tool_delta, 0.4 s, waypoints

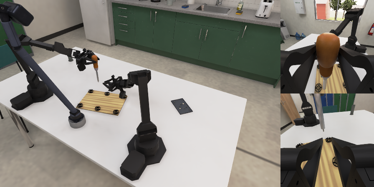R -245 741 1065, -87 27 40, 43 4 90, 19. L -282 568 1072, 93 12 -34, -34 1 -94, 37. Camera 1633, 0 62 79, 100 0 0

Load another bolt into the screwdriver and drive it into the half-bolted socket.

R442576387500465521496 L439472464466500509496
